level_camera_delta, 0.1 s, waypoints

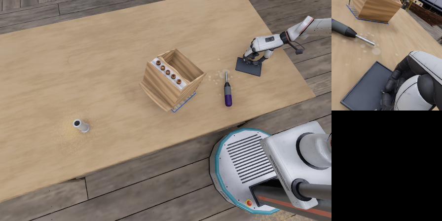R 533 838 621, -10 98 -15, -98 -7 18, 0, tips 24 53 154, 26 81 156, 9 62 105, -14 57 94, -31 56 84. Base. Camera 838, 2 94 35, 100 -3 0

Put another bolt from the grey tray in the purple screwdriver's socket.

R500501500500500500500t500499501i500500500m500501501r500500501l500500500 B500500500
